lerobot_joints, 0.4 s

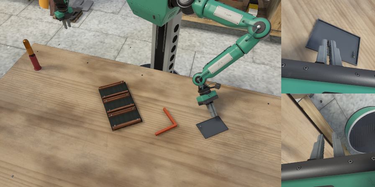R joints 45 83 -52 122 -98 86 130, 430 -440 160, 0 0 -100, -100 5 0, 18. L joints 51 93 -100 118 9 -73 -38, 359 666 49, 32 74 -60, 95 -29 14, 6. Torso joints 631. Base. Camera 1186 827 1122, -49 -40 -77, -64 77 0
{"right_j1.pos": 44.6, "right_j2.pos": 83.5, "right_j3.pos": -52.2, "right_j4.pos": 121.9, "right_j5.pos": -98.1, "right_j6.pos": 86.4, "right_j7.pos": 130.0, "right_grip.pos": 16, "left_j1.pos": 51.4, "left_j2.pos": 93.4, "left_j3.pos": -100.2, "left_j4.pos": 118.4, "left_j5.pos": 8.6, "left_j6.pos": -73.4, "left_j7.pos": -38.1, "left_grip.pos": 6, "t1.pos": 631.0, "forward.pos": 0.0, "left.pos": 0.0, "turn_left.pos": 0.0}

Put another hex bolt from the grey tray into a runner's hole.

{"right_j1.pos": 44.6, "right_j2.pos": 83.5, "right_j3.pos": -52.2, "right_j4.pos": 121.9, "right_j5.pos": -98.1, "right_j6.pos": 86.4, "right_j7.pos": 130.0, "right_grip.pos": 16, "left_j1.pos": 54.6, "left_j2.pos": 87.8, "left_j3.pos": -95.2, "left_j4.pos": 122.6, "left_j5.pos": 17.0, "left_j6.pos": -80.5, "left_j7.pos": -16.6, "left_grip.pos": 3, "t1.pos": 631.0, "forward.pos": 0.0, "left.pos": 0.0, "turn_left.pos": 0.0}
